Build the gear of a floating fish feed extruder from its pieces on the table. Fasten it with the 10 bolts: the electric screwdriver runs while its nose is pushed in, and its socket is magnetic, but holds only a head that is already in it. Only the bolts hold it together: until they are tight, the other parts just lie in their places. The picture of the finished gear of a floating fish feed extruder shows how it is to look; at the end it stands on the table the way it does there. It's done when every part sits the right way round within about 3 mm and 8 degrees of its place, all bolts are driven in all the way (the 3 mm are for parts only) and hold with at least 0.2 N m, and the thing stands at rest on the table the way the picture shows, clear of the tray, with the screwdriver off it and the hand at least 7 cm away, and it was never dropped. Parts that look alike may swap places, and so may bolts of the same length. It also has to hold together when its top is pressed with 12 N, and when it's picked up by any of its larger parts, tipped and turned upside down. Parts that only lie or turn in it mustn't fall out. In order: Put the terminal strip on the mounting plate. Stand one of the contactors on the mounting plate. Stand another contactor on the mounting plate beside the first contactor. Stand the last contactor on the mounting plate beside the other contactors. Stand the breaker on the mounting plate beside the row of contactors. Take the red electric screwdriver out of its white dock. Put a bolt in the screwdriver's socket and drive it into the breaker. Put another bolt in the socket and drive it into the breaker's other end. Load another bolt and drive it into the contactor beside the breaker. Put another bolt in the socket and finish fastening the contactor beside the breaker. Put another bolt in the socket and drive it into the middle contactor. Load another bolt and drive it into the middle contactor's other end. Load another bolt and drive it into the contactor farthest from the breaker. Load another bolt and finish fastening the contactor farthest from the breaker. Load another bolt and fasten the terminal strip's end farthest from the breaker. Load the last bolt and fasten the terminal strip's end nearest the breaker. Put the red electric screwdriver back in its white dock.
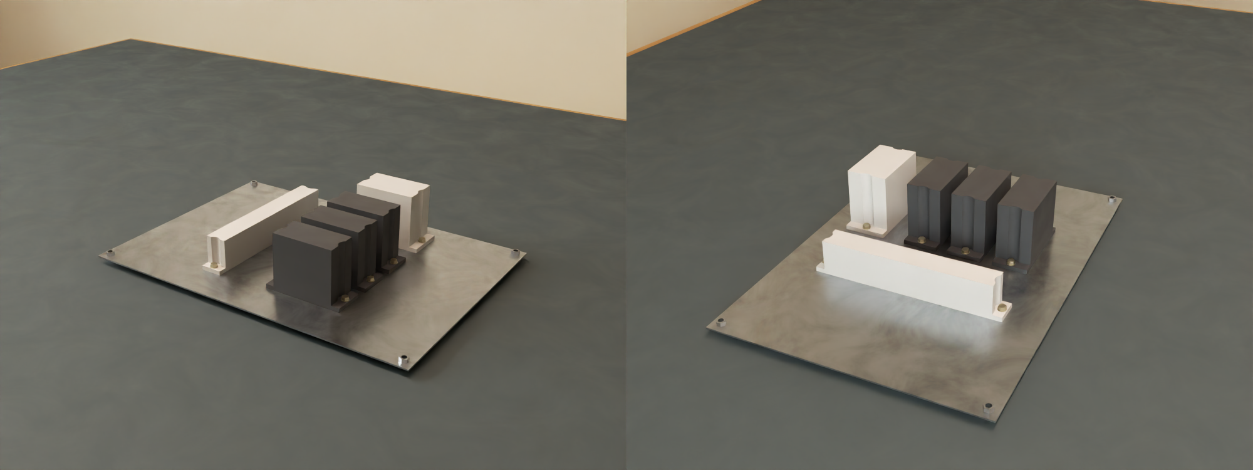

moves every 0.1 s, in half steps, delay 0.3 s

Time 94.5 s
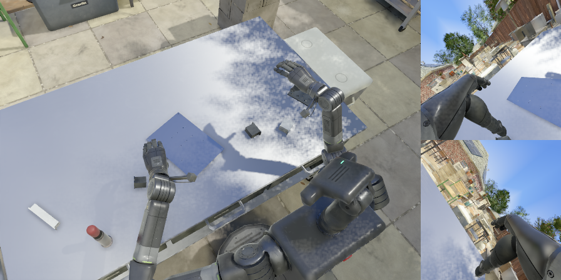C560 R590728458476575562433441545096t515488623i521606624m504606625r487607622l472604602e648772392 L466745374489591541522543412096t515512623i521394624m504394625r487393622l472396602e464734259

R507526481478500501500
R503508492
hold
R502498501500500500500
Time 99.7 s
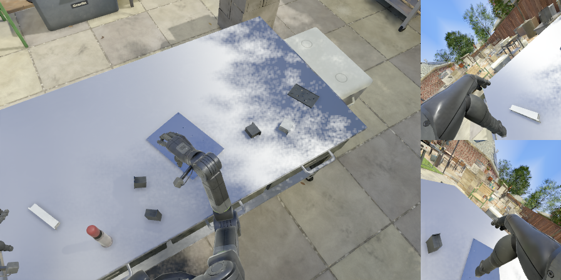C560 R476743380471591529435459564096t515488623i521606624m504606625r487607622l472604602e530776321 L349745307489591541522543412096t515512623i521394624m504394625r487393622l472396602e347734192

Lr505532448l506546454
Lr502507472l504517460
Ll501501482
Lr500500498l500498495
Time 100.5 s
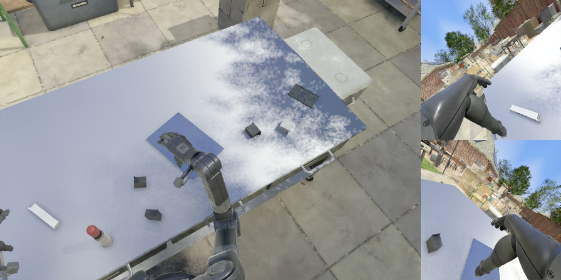C560 R476743380471591529435459564096t515488623i521606624m504606625r487607622l472604602e530776321 L350745307489590541522543412096t515512623i523394624m506394625r490460570l479462563e347734192

hold
L499504502500504500500
L491520514498514499500
L480540527497528501500
L471558541497542501500
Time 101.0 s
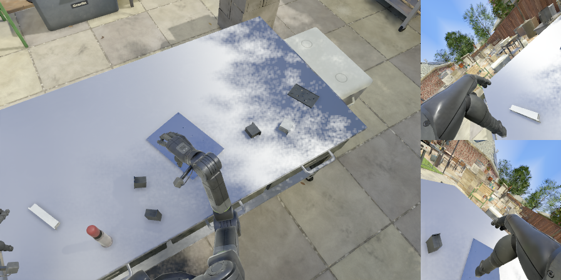C560 R476743380471591529435459564096t515488623i521606624m504606625r487607622l472604602e530776321 L350745307489590541522543412096t515512623i523394624m506394625r490460566l478461560e347734192

L465570547497548501500
L458576553497552501500
L459578556497556501500t500499500i500501500m500501500
L461578556497556501500t500498501m500502500
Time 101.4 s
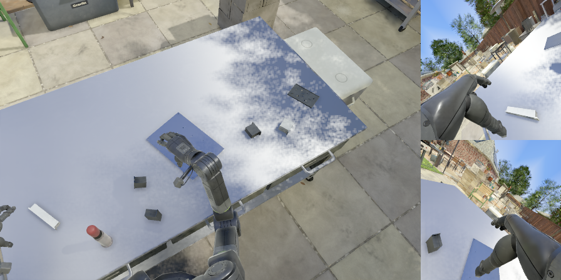C560 R476743380471591529435459564096t515488623i521606624m504606625r487607622l472604602e530776321 L345754313498591540503540409096t515512623i523394624m506394625r490460566l478461560e347737195

L468576550499550502500t500497501i500507501m500504500
L473568539499540502500t500493501m500505500
L482558528499530502500t500490501i501507501m500508500
L488548517499520502500t500489500i501506500m500511500
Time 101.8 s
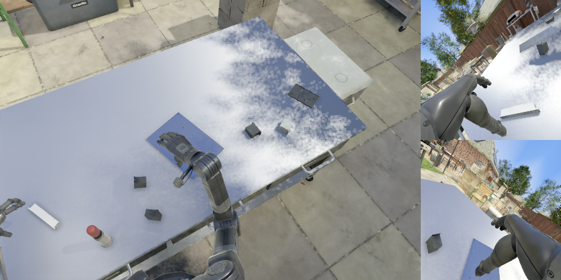C560 R476743380471591529435459564096t515488623i521606624m504606625r487607622l472604602e530776321 L337770324513592537469539413096t515511623i523396624m506395625r490460566l478461560e349746213

L492540510499512502500t500494500i500508500m500512500
L494534506499508502500t500492500i500511500m500511500
L495532507t500493500i500512500m500511500
L495530507499504502500t500488500i500512500m500511500
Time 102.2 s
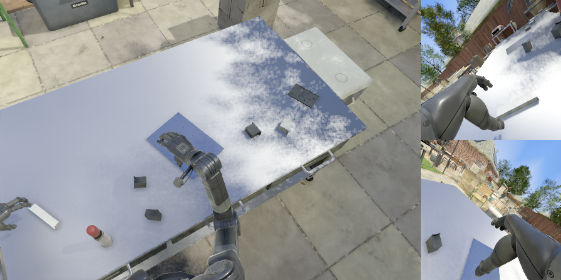C560 R476743380471591529435459564096t515488623i521606624m504606625r487607622l472604602e530776321 L334781329519592534453539421078t515499624i524406625m506406625r490460566l478461560e353749231

L496526505499504502500t500490500i500505500m500505500
L499514502t500497500i500503500m501504500
Lt500497500
L501498498500500500500t500497500i500504500m500503500
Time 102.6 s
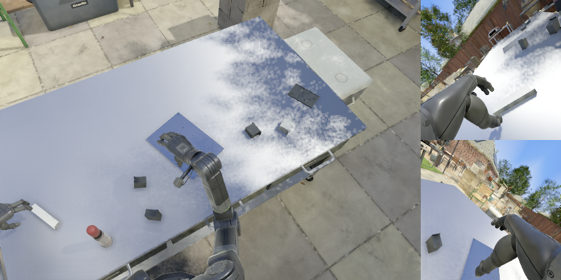C560 R476743380471591529435459564096t515488623i521606624m504606625r487607622l472604602e530776321 L333788331520592533450538422054t515489625i524420625m506420625r490460566l478461560e355750237

Lt501487498i499508499m500507498r500499498l501500498
Lt500499500i500500499m500499500r500500499l501500500
Li500497500r500500501
Lm500496501l500500501
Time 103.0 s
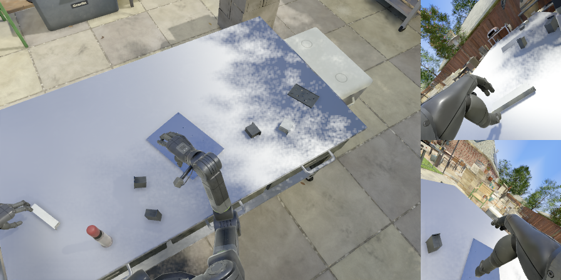C560 R476743380471591529435459564096t515488623i521606624m504606625r487607622l472604602e530776321 L333789331520593532449538423046t515484625i524423625m506423625r490460566l478461560e355750239

hold
Lt500501500
hold
hold
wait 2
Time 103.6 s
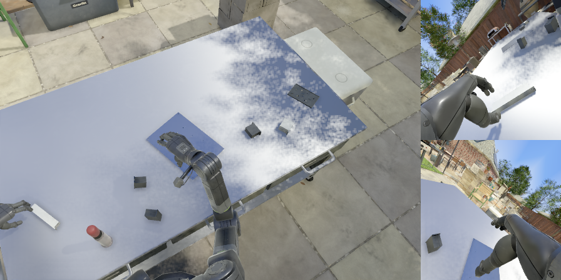C560 R476743380471591529435459564096t515488623i521606624m504606625r487607622l472604602e530776321 L333789331520593532449538423047t515484624i524422625m507422625r490460566l479461560e356750239

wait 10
L504498499
L517502500492500504500
L534510499483500511500
L551514499476500515500
L562518498473500518500
L565518502473500518500
L563520503473500518500
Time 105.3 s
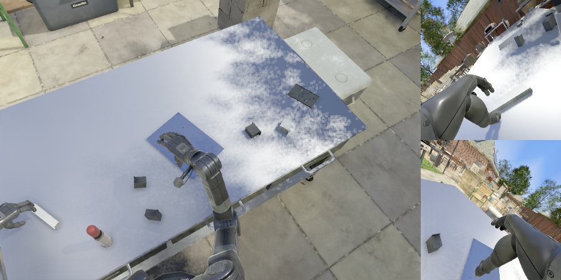C560 R476743380471591529435459564096t515488623i521606624m504606625r487607622l472604602e530776321 L337791331516595525447530420047t515484624i524422625m507422625r490460566l479461560e355750238

L552526501476500515500
L540532499481500512500
L524538498489500507500e506504508
L511538498
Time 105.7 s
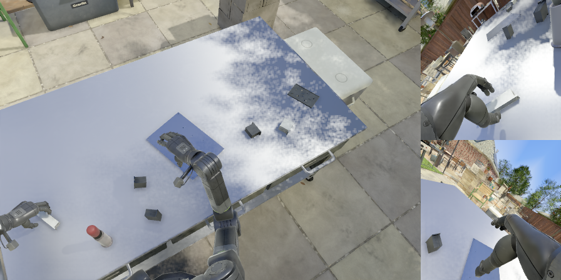C560 R476743380471591529435459564096t515488623i521606624m504606625r487607622l472604602e530776321 L348795330504600507445508417047t515484625i524422625m507422625r490460566l479461560e355751236

L503528499
hold
hold
hold
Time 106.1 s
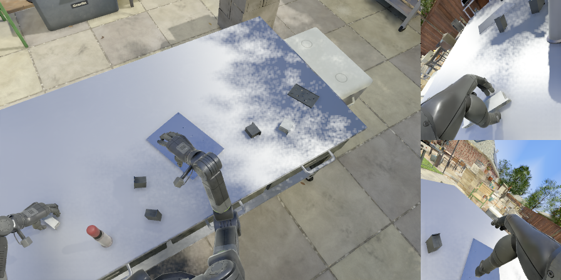C560 R476743380471591529435459564096t515488623i521606624m504606625r487607622l472604602e530776321 L352803330500600500445500416047t515484625i524422625m507422625r490460566l479461560e356751237

Lt500495500i500504500m500504500
Lt500490500i500510500m500510500
Lt500488500i500512500m500512500
Lt500498500i500501500m500501500
Lt501490498i500504499m500504499r500500498l500500499
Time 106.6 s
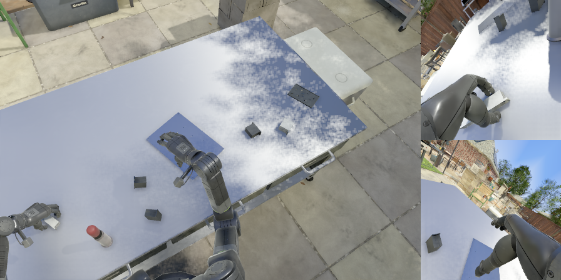C560 R476743380471591529435459564096t515488623i521606624m504606625r487607622l472604602e530776321 L352804330500600500445500416042t515481625i524424625m506424625r490460566l479461560e356752238

Lt502480494i499509498m499509497r500500497l500500497
Lt503472490i498515496m499514495
Lm499513495r500500497l501500497
Li498514496m500514495r500500497
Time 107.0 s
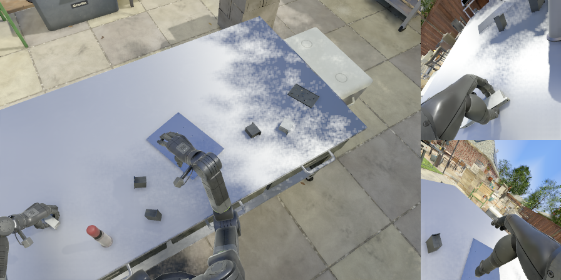C560 R476743380471591529435459564096t515488623i521606624m504606625r487607622l472604602e530776321 L352804330500600500445500416026t515472624i524432625m507432625r490460565l479461559e356752238

Lt502475491l501499498
Lr500500497l500500498
Ll500500498
Li499514496r500500497l500500498
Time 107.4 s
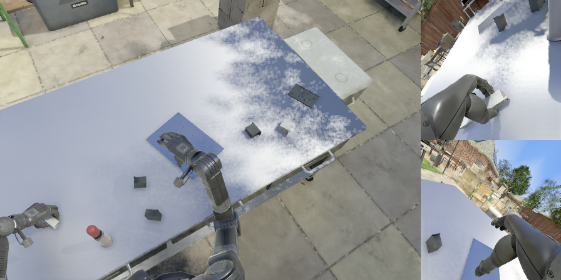C560 R476743380471591529435459564096t515488623i521606624m504606625r487607622l472604602e530776321 L352804330500600500445500416023t515471624i523433625m507433625r491460561l479460555e356752238

Ll500499498
Lr499499498l500499498
hold
Lr499499499l500499499
Lr500498499
Lm499513495
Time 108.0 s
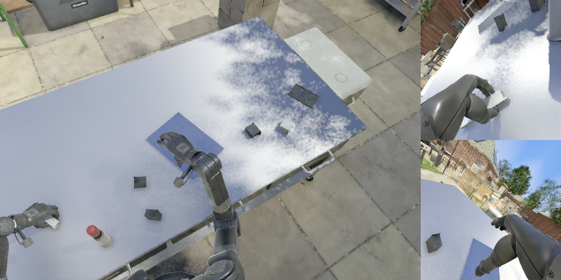C560 R476743380471591529435459564096t515488623i521606624m504606625r487607622l472604602e530776321 L352804330500600500445500416023t515471624i524433625m507433625r490460557l479459552e356752238

hold
Lt502475491r500499499
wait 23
Ri501500500r500492501l500499501
Ri502500500m501500500r500462496l502480507
Ri502500500m502500500r502437471l505448498
Rr502448450l507438471
Rr502475452l505460452
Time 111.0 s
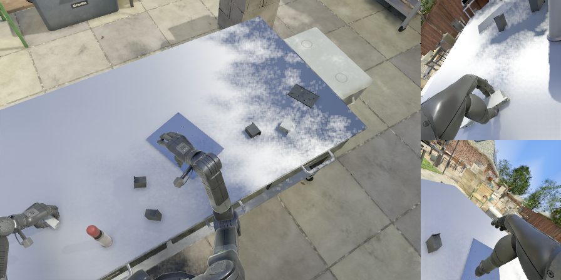C560 R476743380471591529435459564096t515488623i522605624m504606625r487601622l472603603e530776321 L352804330500600500445500416023t515471624i524433625m507433625r490457556l478458551e356752238

Rr501496474l502487464
Rl500500483
Rl500501496
Rr500500498l500501497
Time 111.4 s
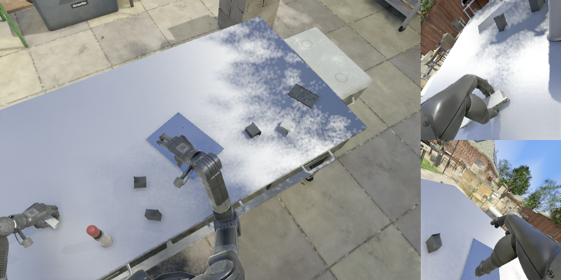C560 R476743380471591529435459564096t515488623i523606624m506606625r490540571l479538569e530776321 L352804330500600500445500416023t515471624i524433625m507433625r490457556l478458551e356752238

R498496499497500501500t500502501i501498501m500498500r500500499 L501492498
R483494500485496505500t500505502i500495502m500497501r500500499 L503470499
R467492503468494512500t500513503i500491503m500494501r500500497l501500497 L504446501501500503500
R450490504456490516500t500526504i499484502m500486500 L515426505503502510500
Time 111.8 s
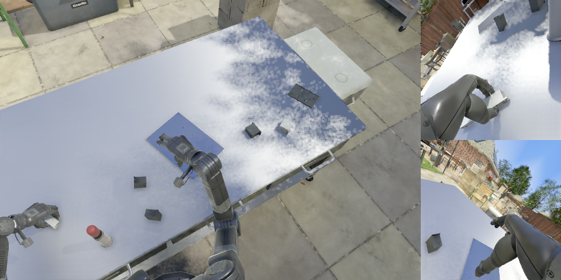C560 R476743380471591529435459564096t515488623i523606624m506606625r490540566l478539560e530776321 L352804330500600500445500416023t515471624i524433625m507433625r490457556l478458551e356752238

R442488503448488520500t500526503i499486502m500486500r500500497 L534420512506506519500t502476491
R437486504445488519500t501530500i499485500m500485499r500500497l501501497 L560420521510510533500
R437486505442488520500t501520497i500489499m500490499r500500497e457460532 L581426528514514545500
R435488505444488521500t501516496i500489498m500491499r500500497l501501498 L594430533516516552500i498513496
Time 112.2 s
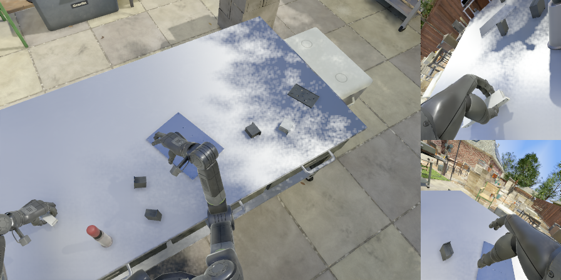C560 R468742380463592507435469569071t515507627i523591628m506595626r490540564l479539557e524773325 L354794331496600501444499417023t515471624i524433625m507433625r490457556l478458551e355749237

R437490505444488521500t501513493i500491497m500488497l500500498 L598432534517518555500
R435490505444490521500t500500497i500498499m500494499r500500501l501500500 L596434534517516555500
R433492504444490521500t499490500i501499499m500495500r500501504l500500503e451470513 L596436534517518555500t503475491
R432492502446488521500t498477503i501506500m501504502r500500504e468472512 L594436533518516553500i498514496m499514494
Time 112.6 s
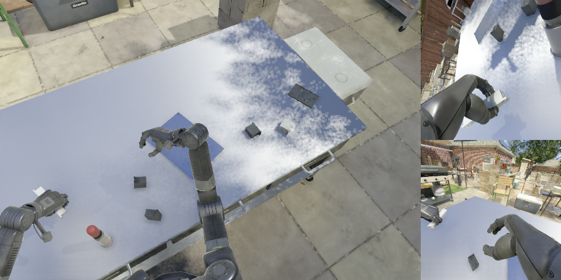C560 R455740380451581468432487572030t516534624i523576626m506581625r490540560l479540555e514765331 L368779337466593512439488422023t515471624i524433625m507433625r490457556l478458551e354745239

R434494500444488521500t499485502i501502500m501501501l499500503e476472513 L594436535519518555500
R436492501444490521500t500488501i501505501m500504501r500500502l500500502e481470512 L592438534519516555500
R434494500444490521500t500499500i500499500m500498500r500500502e483468513 L592438534519516555500
R433494498444490521500i500498500e481466512 L588440533517516555500i499514496
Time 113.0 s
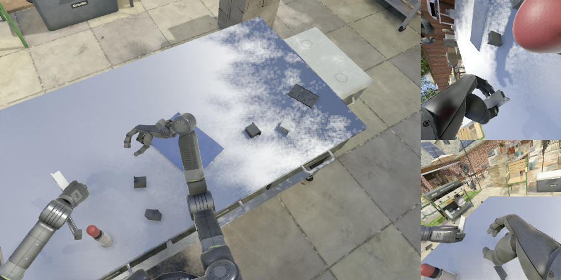C560 R441738380446555437426504567040t515522624i523576625m506577625r490540564l479540557e505759334 L386766345437573528437474427023t515471624i523433625m507433625r490457556l478458551e358741251

R435496498447490519500t500504500i500496500m500497500l500499501 L582444531516516550500
R442496497454492518500t500505500i500498500 L565454525513512541500
R451496495463492515500t501517497i499493499m500493498r500501498l500500499 L549464517510510531500
R472498495478496507500t502528492i499487497m499487496r500500497l501500497 L523480506505506517500
